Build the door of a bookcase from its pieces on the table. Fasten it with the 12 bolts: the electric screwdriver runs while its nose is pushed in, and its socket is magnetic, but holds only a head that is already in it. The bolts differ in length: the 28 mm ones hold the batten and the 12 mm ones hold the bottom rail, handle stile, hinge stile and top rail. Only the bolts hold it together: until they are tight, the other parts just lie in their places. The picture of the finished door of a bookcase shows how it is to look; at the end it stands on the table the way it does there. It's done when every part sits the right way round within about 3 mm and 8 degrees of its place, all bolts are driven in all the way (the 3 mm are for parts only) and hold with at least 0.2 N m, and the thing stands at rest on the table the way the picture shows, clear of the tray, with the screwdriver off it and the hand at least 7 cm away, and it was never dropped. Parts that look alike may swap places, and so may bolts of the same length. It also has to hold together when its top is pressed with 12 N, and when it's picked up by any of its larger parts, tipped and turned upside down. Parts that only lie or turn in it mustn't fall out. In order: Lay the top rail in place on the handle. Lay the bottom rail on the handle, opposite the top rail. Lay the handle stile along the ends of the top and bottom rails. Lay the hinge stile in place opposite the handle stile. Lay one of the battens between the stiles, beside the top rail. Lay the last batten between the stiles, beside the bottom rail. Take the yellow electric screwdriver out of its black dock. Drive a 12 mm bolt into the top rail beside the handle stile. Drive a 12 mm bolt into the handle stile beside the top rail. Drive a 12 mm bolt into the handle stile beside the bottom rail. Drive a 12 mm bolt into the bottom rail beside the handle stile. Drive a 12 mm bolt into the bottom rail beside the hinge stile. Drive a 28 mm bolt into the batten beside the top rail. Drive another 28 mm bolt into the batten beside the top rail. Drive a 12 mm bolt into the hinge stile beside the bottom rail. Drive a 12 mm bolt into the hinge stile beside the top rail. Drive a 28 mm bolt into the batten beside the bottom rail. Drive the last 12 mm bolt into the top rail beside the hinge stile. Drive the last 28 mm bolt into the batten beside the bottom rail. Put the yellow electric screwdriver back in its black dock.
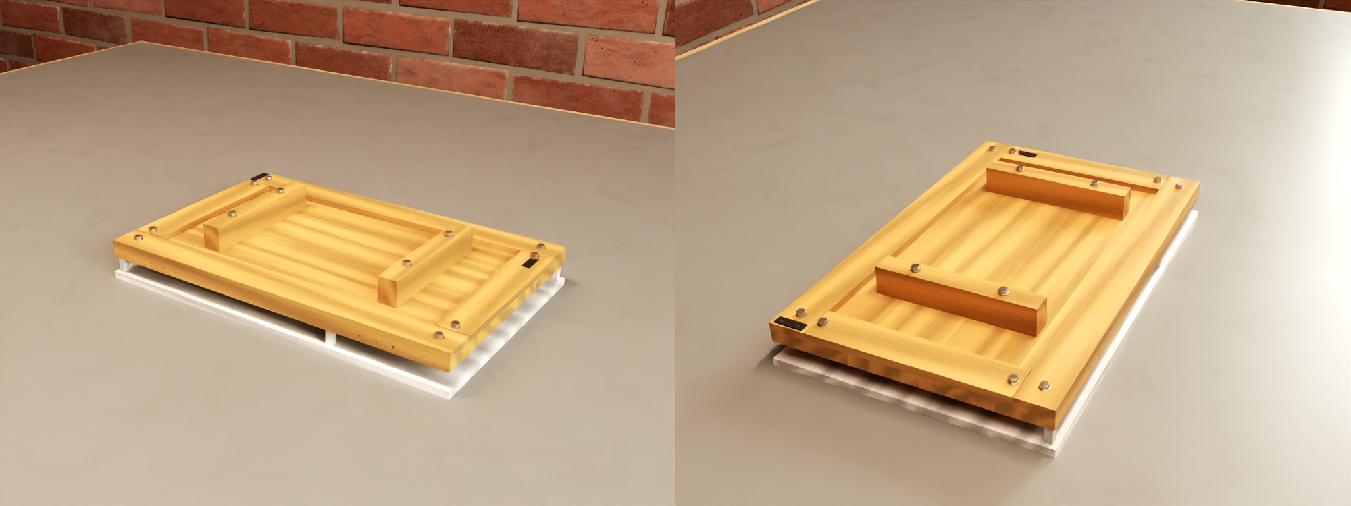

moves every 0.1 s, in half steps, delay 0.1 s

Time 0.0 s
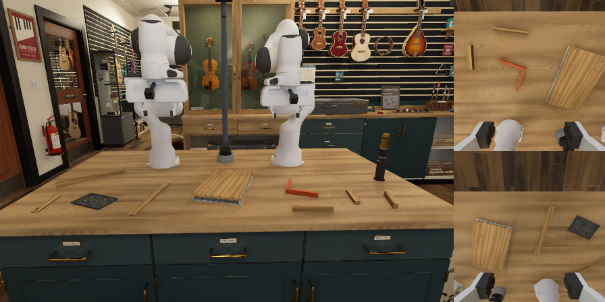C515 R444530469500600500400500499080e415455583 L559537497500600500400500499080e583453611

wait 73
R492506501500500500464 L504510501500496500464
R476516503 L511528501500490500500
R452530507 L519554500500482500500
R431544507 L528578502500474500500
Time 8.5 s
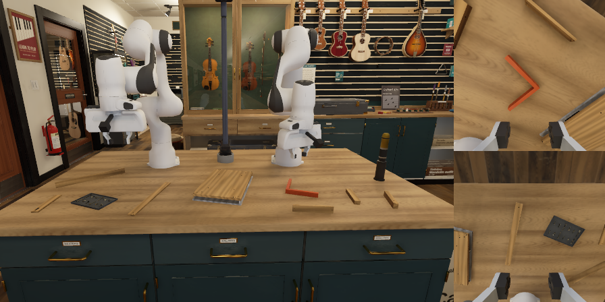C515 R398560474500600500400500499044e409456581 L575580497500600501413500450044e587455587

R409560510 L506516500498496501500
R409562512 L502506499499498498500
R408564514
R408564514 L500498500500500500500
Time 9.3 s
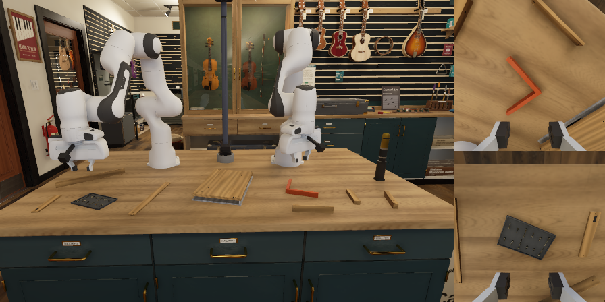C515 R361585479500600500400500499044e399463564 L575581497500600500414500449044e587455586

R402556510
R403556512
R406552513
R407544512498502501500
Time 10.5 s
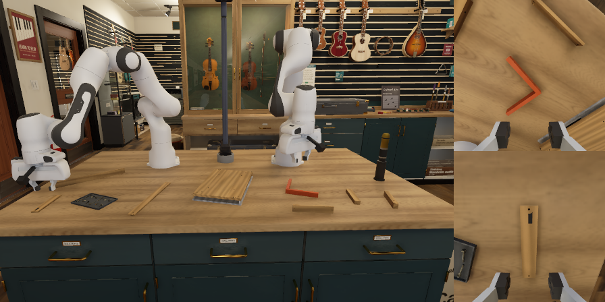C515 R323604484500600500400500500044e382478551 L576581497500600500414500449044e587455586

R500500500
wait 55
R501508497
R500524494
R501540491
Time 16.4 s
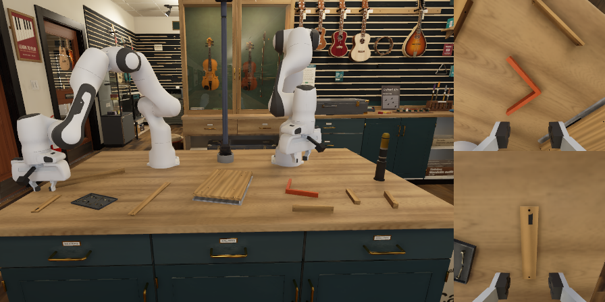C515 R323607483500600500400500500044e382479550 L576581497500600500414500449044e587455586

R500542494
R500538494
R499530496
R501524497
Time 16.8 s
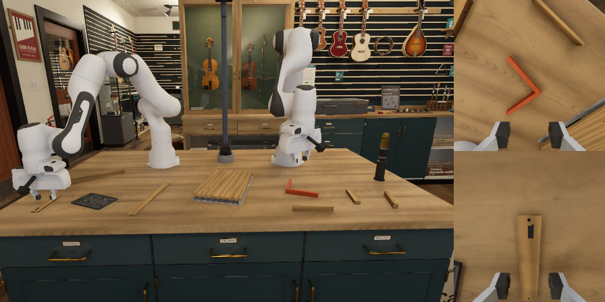C515 R324614482500600500400500500044e379485546 L575581497500600500414500449044e587455586

R500518500
R500514500
R500510500
hold
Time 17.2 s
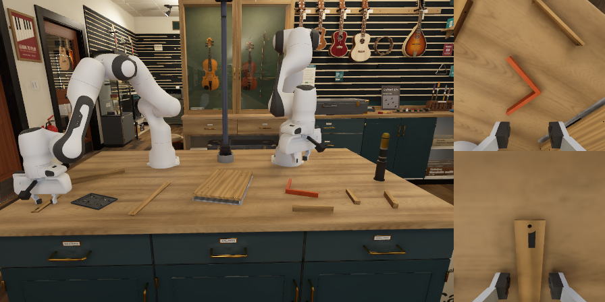C515 R324618481500600500400500500044e379486545 L576581497500600500414500449044e587455586

R500502500
hold
R500502500
R500502500
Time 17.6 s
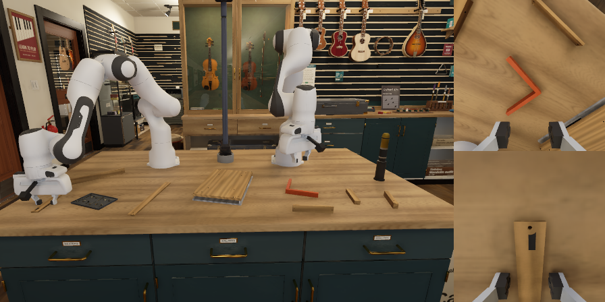C515 R324618481500600500400500500044e378487545 L575581497500600500414500449044e587455586

hold
R500502500
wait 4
R500502500500500500500e489500506
hold
hold
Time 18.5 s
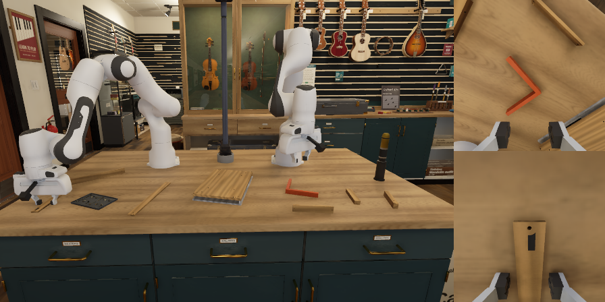C515 R324618482500600500400500500044e377487545 L576581497500600500414500449044e587455586

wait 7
R500500500
R500498500
hold
hold
hold
hold
R500500500500500500460
R500500500500500500460
R500500500500500500460
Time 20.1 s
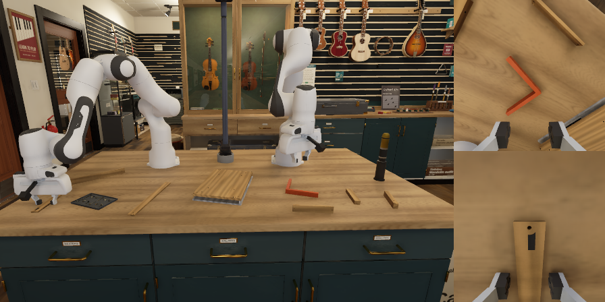C515 R324618481500600500400500500041e377487545 L575581497500600500414500449044e587455586

R500500500500500500466
hold
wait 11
R500488500 L502506493500492500480
R502468499 L505518484500476500500
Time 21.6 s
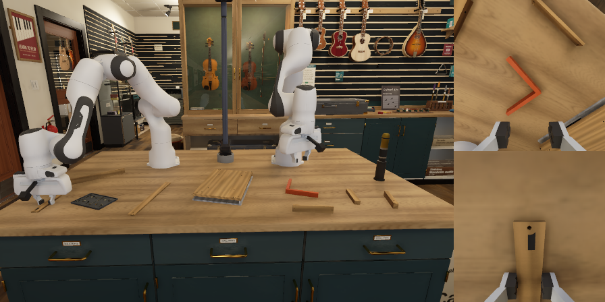C515 R324617482500600500400500500026e378486546 L576581496500600500415500447044e588455585

R510446499500498500500 L510536472500454500500
R525436500502494499500 L514554458500434500500
R548434499502488499500 L516564451500424500500
R573436498500482500500 L516562451500424500500
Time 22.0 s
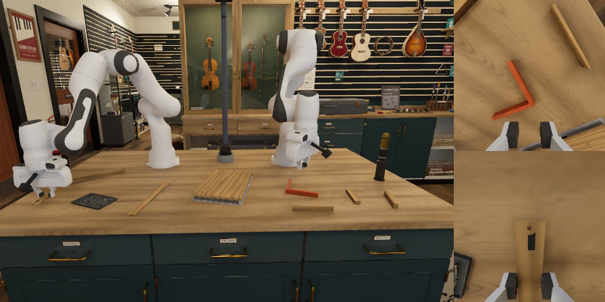C515 R327606482500600500400500497026e383477551 L578590489500600501440501420024e592460570

R592444498500478500500 L513550456498434501500
R603456501502476499500 L512542465498448501500
R610470503502474499500 L509530474497464499500
R614482502502474499500 L506518486497478499500
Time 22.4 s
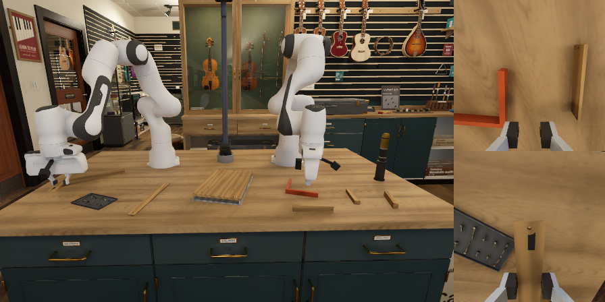C515 R347595481499600500402499480026e393468559 L581600481499600501482501402024e593467559

R618490501501474497500 L501506491498490501500
R618492502501476497500
R616494503500476500500
R612500502500476500500 L500500500
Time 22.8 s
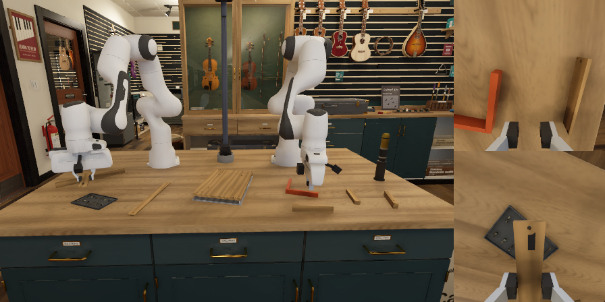C515 R375593482499600500408499461026e400463564 L581602479499600500489500401024e593467558

R610502503502474499500
R610500503499476498500
R613500504499476498500
R613502504500476500500
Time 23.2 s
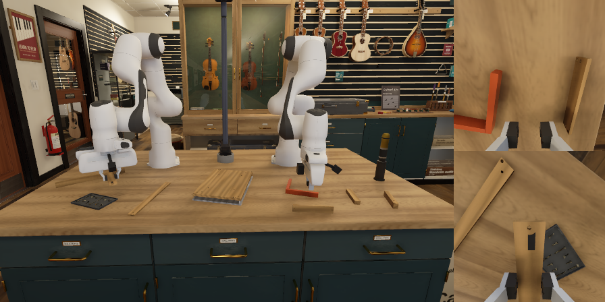C515 R399593483500600500417500444026e406462566 L581602479499600500489500401024e593467558

R611502500500474500500
R609500499502474499500
R609500499501476497500
R613500498499476498500
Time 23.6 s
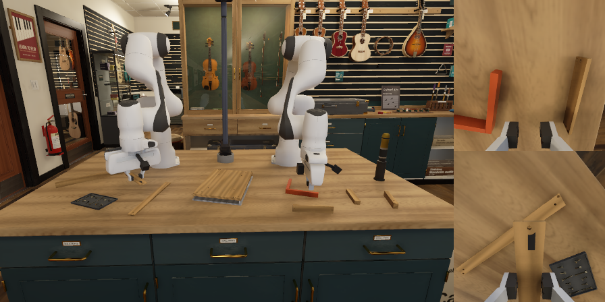C515 R419593483500600500427500431026e412462566 L581602479499600500489500401024e593467558

R614502502500476500500
R613500504500476500500
R611500505499476498500
R610502503499476498500
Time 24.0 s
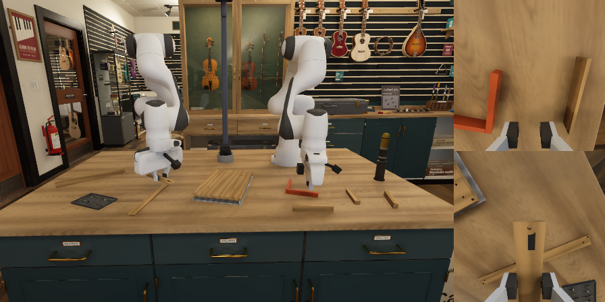C515 R444593483500600500440500420026e418463563 L581602479499600500489500401024e592467558

R609504499500476500500
R613506498500474500500
R613508498499474498500
R613512500499476498500
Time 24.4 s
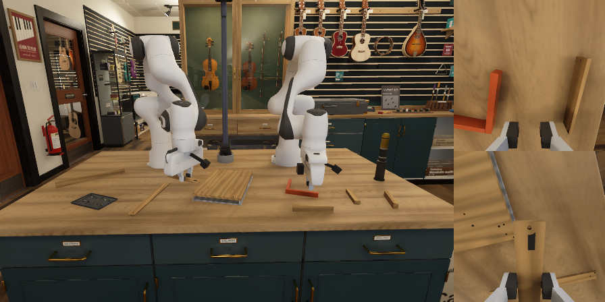C515 R468594483500600500457500410026e425467558 L581602479499600500489500401024e592467558

R603520501500478500500
R593530502500480500500
R568540504499484498500
R544546505497490499500
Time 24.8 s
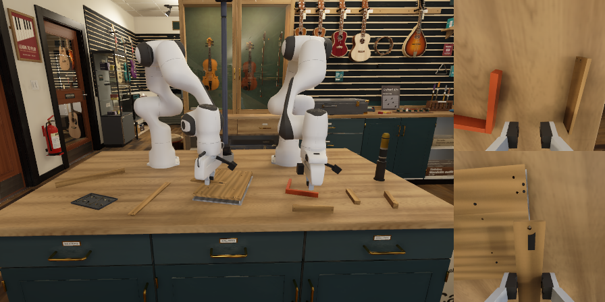C515 R490601483499600501473501404026e432475552 L581602479499600500489500401024e592467558

R522542504497496499500
R508530504
R500516500
hold
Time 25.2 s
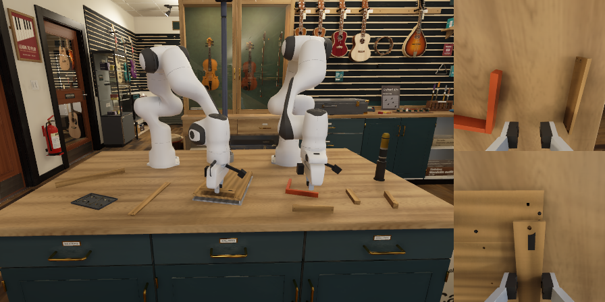C515 R493607484500600500475500403026e435478548 L581602479499600500489500401024e593467558

hold
hold
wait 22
R500502500
R497508499
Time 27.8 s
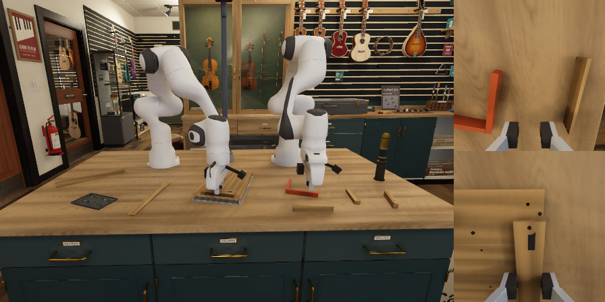C515 R493607484500600500474500403026e435479548 L581602479499600500489500401024e593467558

R497514499
R499514498
R500510500
R500508500
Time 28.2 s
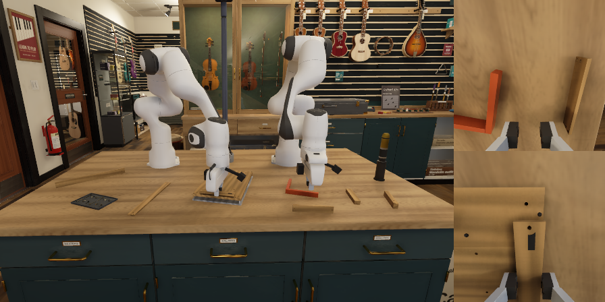C515 R493610484500600500474500403026e436480547 L581602479499600500489500401024e592467558

R500506500
hold
hold
hold
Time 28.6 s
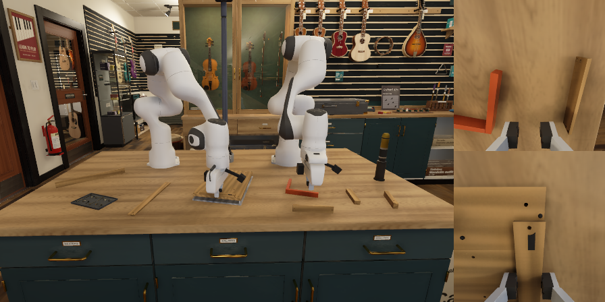C515 R493611484500600500475500403026e436480547 L581602479499600500489500401024e593467558

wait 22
R500498500
hold
R500498500500500500514
R500498500500500500510
hold
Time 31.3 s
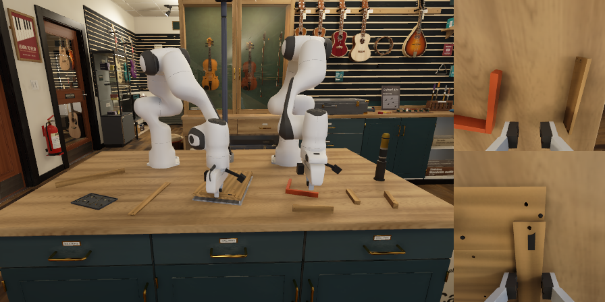C515 R493610484500600500475500403026e436480547 L581602479499600500489500401024e593467558

R500500500
hold
hold
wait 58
L503502495501500504503
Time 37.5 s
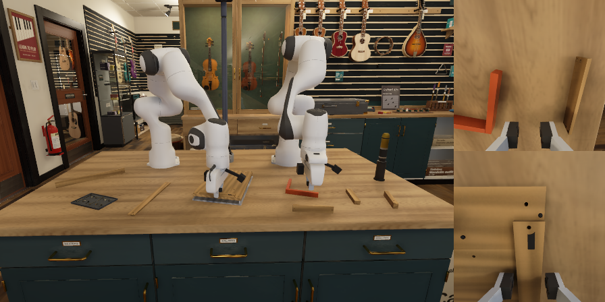C515 R493610484500600500475500403036e436480547 L581602479499600500489500401024e593467558

L509504481502500514500
L516506470504500526500
L518508463504500532500
L518510459503500535495
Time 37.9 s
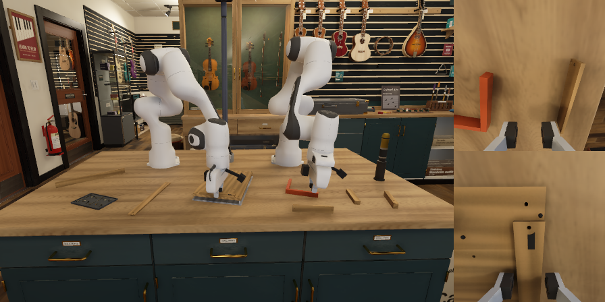C515 R493610484500600500475500403036e436480547 L584603473484599502489501401027e600471554

L518510459503500537500
L520508458503500537500
L518506459503500537500
L517510461505500534500
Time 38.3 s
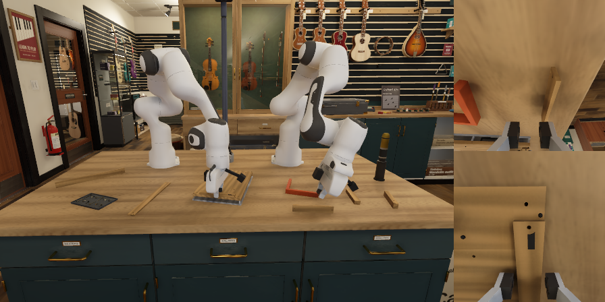C515 R493610484500600500475500403036e436480547 L587605465459591505488500401022e612479549

L517514467503500530500
L513518475502500525500
L510522484500498515500
L503524491501500508500
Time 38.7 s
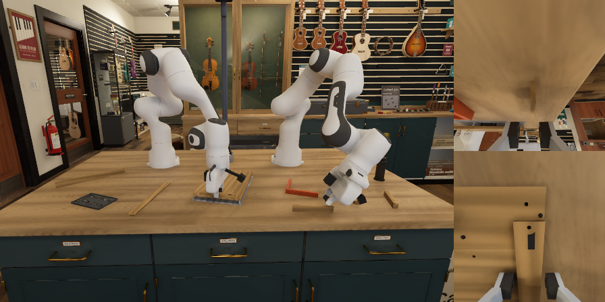C515 R493610484500600500475500403036e436480547 L590608459444583507488500401022e620488545

L501526496
L502524499
L500520500
L500514500500498500478
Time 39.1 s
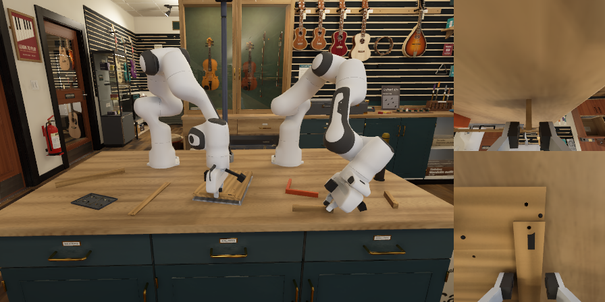C515 R493610484500600500475500403036e436480547 L590614458443582507487500401022e622492543

hold
hold
hold
hold
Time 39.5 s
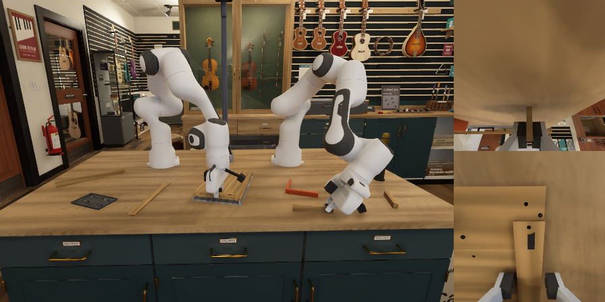C515 R493610484500600500475500403036e436480547 L590614458443582507488500401005e622492542

hold
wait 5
Le452486488
hold
hold
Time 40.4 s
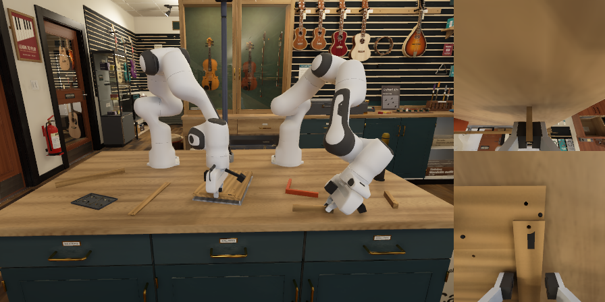C515 R493610484500600500475500403036e436480547 L590614458442582507488500401005e616490541

R500500500 L504502501
hold
hold
L500500500
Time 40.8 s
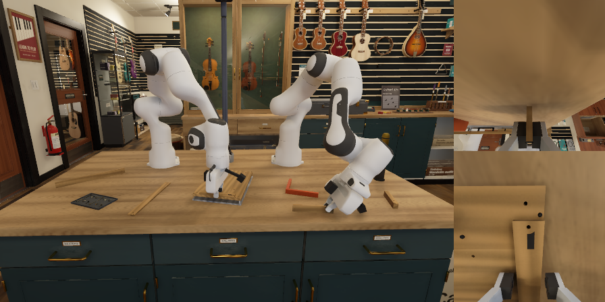C515 R493610484500600500475500403036e436480547 L590614458443582507488500401005e616490541

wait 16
R500498500 L500498500
R500484500 L500480500
R499466503501500497500 L496458501498502501500
R499448509504502492500 L487440506494504500500
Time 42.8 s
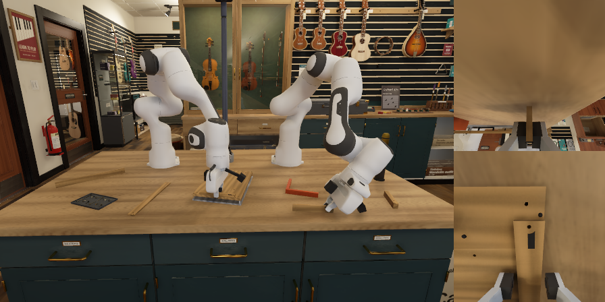C515 R493607484501600500475500403036e435478548 L590610458443582506488499401005e615487543

R497438516508506485507 L475436514492508501500
R494424529514508477500 L455434525485512500500
R490416541519510469500 L436434535480518502500
R488414548525512461500 L420438546475520502500
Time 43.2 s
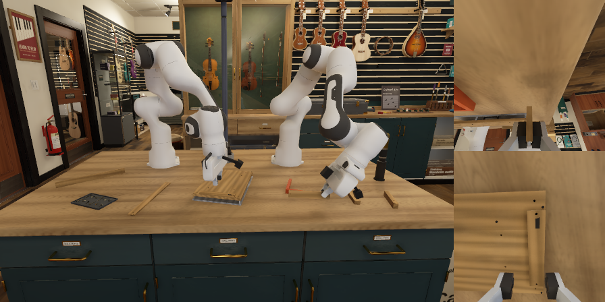C515 R492594489514599506471510405043e425469556 L583598463443582503481491402005e610476551

R487414550530514455500 L415444550473520500500
R485414551532514454500 L409452550473520500500
R487416552532512456500 L411458549475522500500
R488424548532510461500 L409460550475522500500
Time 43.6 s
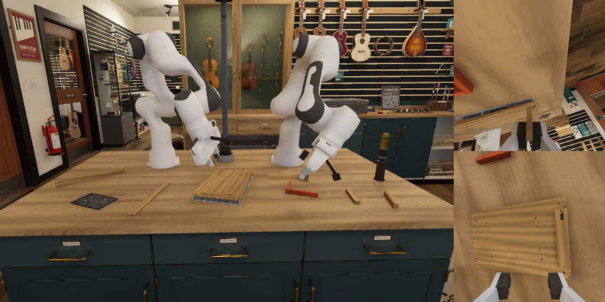C515 R489574501548584524470542414043e417460571 L562585474442581494465469412005e602465563

R490434543529508466500 L407462550474520498500
R493446532523506474500 L407464550474520498500
R497458524519504479500 L406464553474522498500
R499470517512502486500 L406464553474522498500
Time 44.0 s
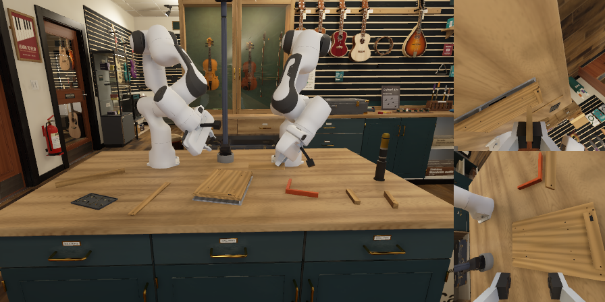C515 R487562508565568534476560424043e418456580 L542577485442580487452453426005e591459574

R499484511508502491500 L406464553473520496500
R499494504 L406462555475520495500
L406462555475520493500
L411466551475518495500
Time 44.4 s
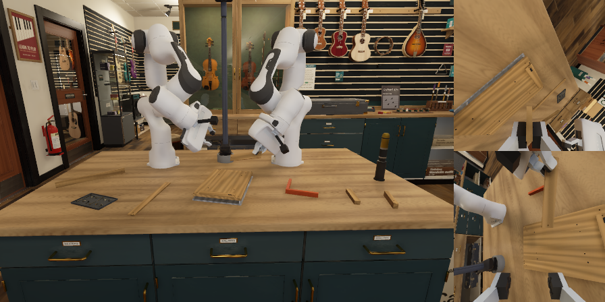C515 R487560510568564535478564426043e418456582 L522569497442579479440442445005e579455588

L416472546477518495500
L432476536480516496500
L448480529484512497500
L466488519489508499500
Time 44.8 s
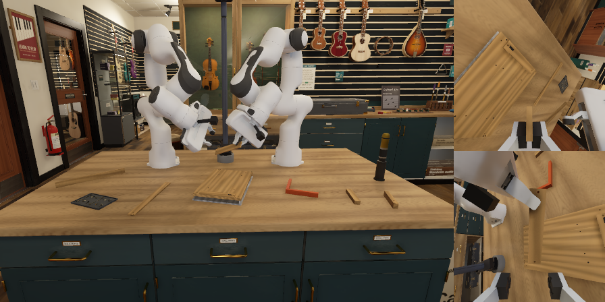C515 R487560509568564535478564426043e418456582 L507564506442577474433437461005e575455595

L480494510
L491498505498502501500
hold
hold
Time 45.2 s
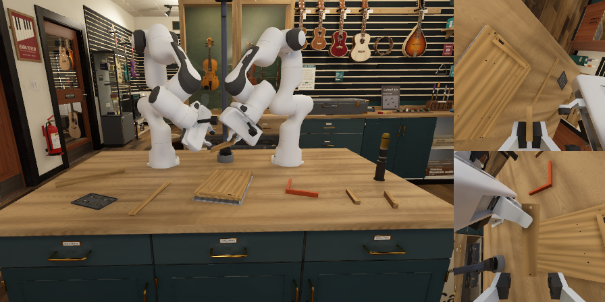C515 R487560509568564535478564426043e418456582 L505563507442577473432436464005e574455596

hold
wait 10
R508506504
R520518510
R530528516
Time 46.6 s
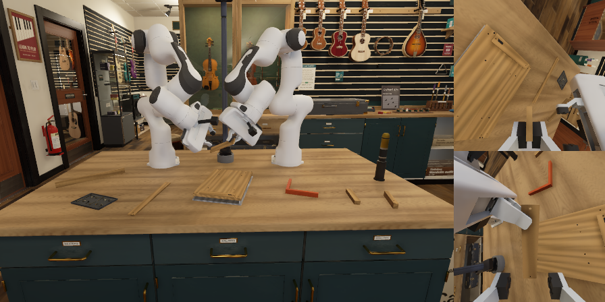C515 R490562511568564536478564426043e418456581 L505563507442577473432436464005e574455596

R530530514
R527526512
R523520512
R518514509
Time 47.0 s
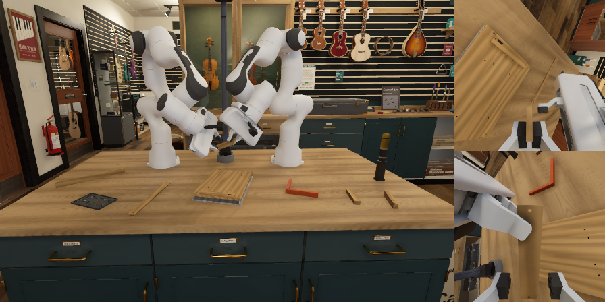C515 R494567513569563536479564426043e417458576 L505563507441576473433435464005e574455596

R514512506501502502500
R512508505501502502460
R505502503499500503460
R503500501499498503461
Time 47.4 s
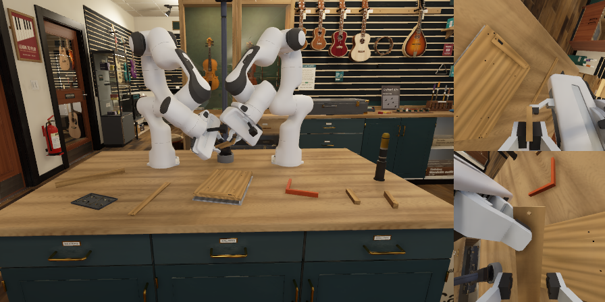C515 R496569514569563534478564426026e417458575 L505563507441576473433435464005e574455596

hold
R502500499501500504500
hold
hold
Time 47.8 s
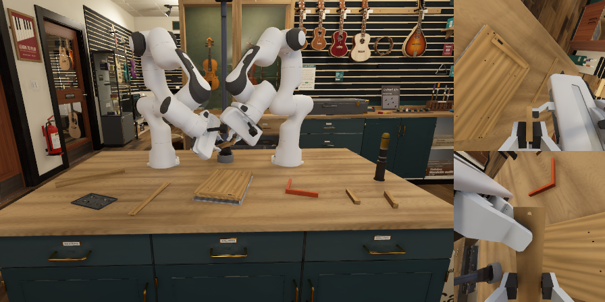C515 R496569514569563534478564426026e417458575 L505563507441576473433435464005e574455596

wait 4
L497500503499500496518
hold
hold
hold
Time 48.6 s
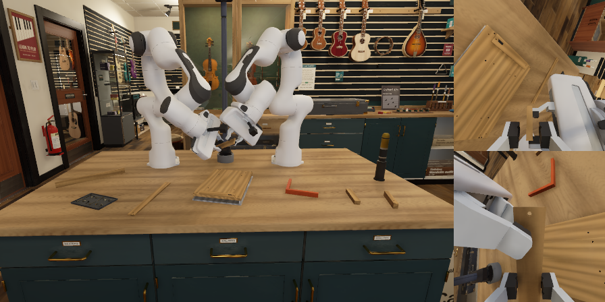C515 R496569514569563534478564426026e417458575 L505563507441576473433435463023e574455596

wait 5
Re509500503
hold
hold
hold
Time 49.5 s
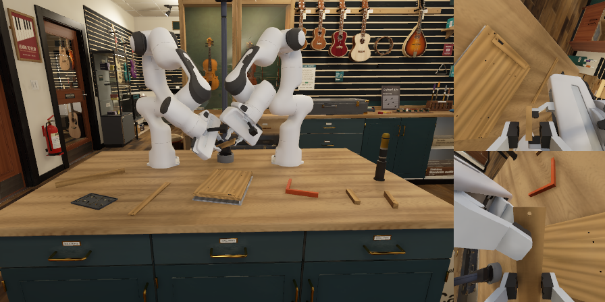C515 R496569514569563534478564426026e418458575 L505563507441576473433435463023e574455596

hold
L499498504499502498500
L511484507
R500498500 L527470512499502496500
L555466514501502491500
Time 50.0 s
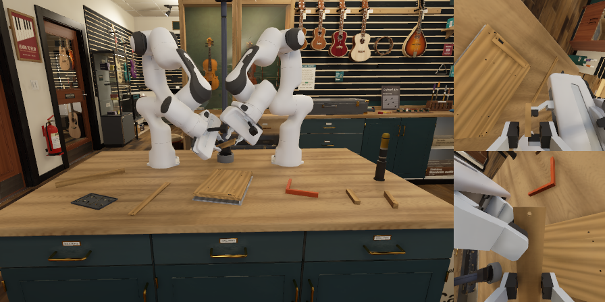C515 R496569514568564535477564427026e418458575 L507560508442577473432436464023e572455605

L580472513504502486500
L597498507508502479500
R501502504498500501500 L603522501510504472500e486508528
R505510515494498506500 L604536498511504469500
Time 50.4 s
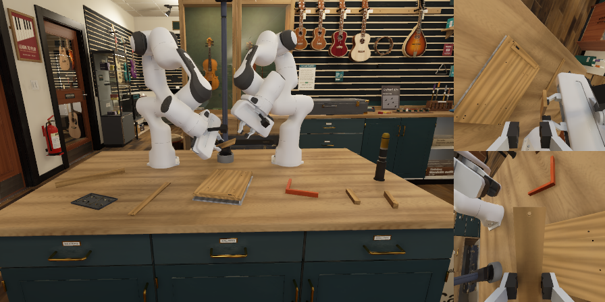C515 R496569514568564535477564426026e419458576 L526559510453586478423449463023e569457619

R510522532486496517500 L602538499512504471500
R515534554479492528500 L602538497512504471500
R520544569471490534500 L603536495511506469500e485500473
R523550579467488542500 L601534495513504469500
